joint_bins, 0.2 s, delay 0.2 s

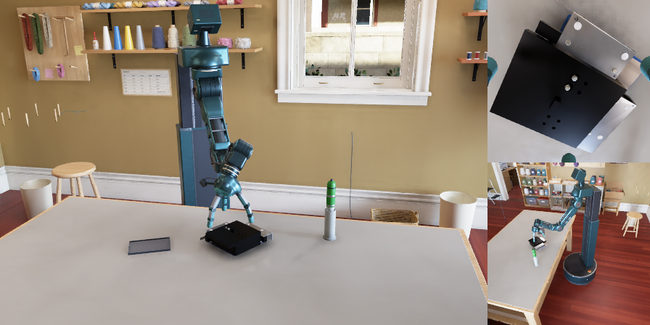R joints -2 34 89 -37 -101 -129, 569 -45 870, 0 -1 -100, -45 89 0, 148, tips 0 -84 152, 73 42 153, -73 42 153. Torso joints 619. Base. Camera 2024 -388 1548, -92 25 -30, 28 96 -3

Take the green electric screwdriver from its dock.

126 128 130 129 128 126 251 128 133 128 124 126 127 132 126 127 128 128 128 128
